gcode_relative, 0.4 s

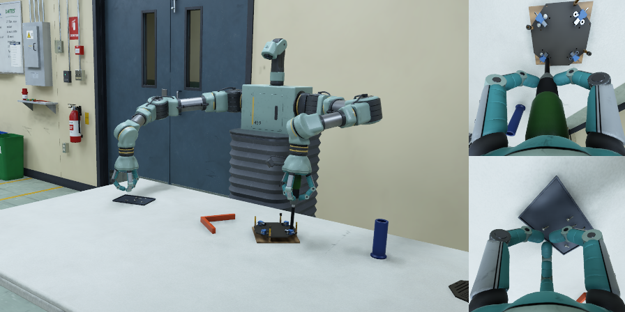R 594 -355 45, 0 0 -100, -55 83 0, 10, tips 0 -13 132, 11 6 132, -11 6 133. L 531 378 133, 8 -1 -100, -40 -92 -3, 24, tips 0 20 131, 14 -13 131, -20 -7 132. Base. Camera 1810 1041 538, -80 -57 -18, -58 81 3

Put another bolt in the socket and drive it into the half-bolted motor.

T1 G91 G1 X0.0 Y0.0 Z0.0 A0.0 B0.0 C0.0 S10.2
T2 G91 G1 X0.0 Y0.0 Z0.0 A0.0 B0.0 C0.0 S8.5
